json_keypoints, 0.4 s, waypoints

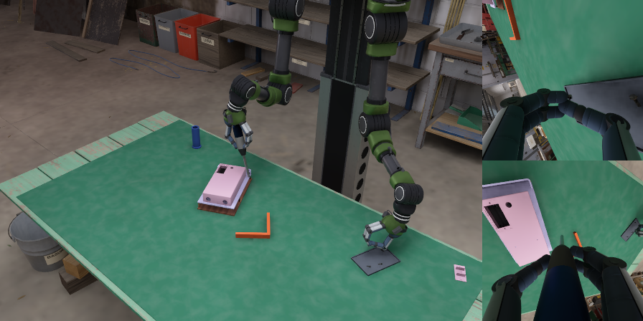R 472 -122 263, 7 37 -93, -33 89 33, 26, tips 0 -24 145, 12 19 146, -12 19 146. L 428 449 53, 64 -47 -62, -32 57 -76, 0, tips 0 3 128, 12 -3 130, -12 -3 130. Base. Camera 1633 964 1231, -61 -57 -55, -68 73 -1
{"right": {"points": [464.5, -165.8, 374.5, 479.9, -142.4, 255.5, 464.7, -101.5, 270.5], "thumb": [0.0, -24.2, 144.8], "index": [11.5, 18.9, 146.0], "middle": [-11.5, 19.1, 146.3]}, "left": {"points": [351.4, 505.0, 127.2, 424.4, 454.8, 45.6, 430.8, 443.4, 60.8], "thumb": [0.0, 3.2, 127.7], "index": [11.5, -2.5, 130.0], "middle": [-11.5, -3.1, 130.1]}, "base": [0.0, 0.0, 0.000]}

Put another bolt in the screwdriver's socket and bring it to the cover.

{"right": {"points": [510.5, -64.2, 365.5, 516.9, -21.8, 252.3, 502.7, 3.1, 265.2], "thumb": [0.0, -4.7, 137.6], "index": [11.5, -2.2, 136.4], "middle": [-11.5, 2.4, 140.4]}, "left": {"points": [349.3, 494.0, 122.9, 431.5, 445.4, 49.6, 439.5, 437.8, 66.3], "thumb": [0.0, 1.1, 126.6], "index": [11.5, 0.5, 128.0], "middle": [-11.5, 0.5, 127.9]}, "base": [0.1, -0.1, 0.000]}
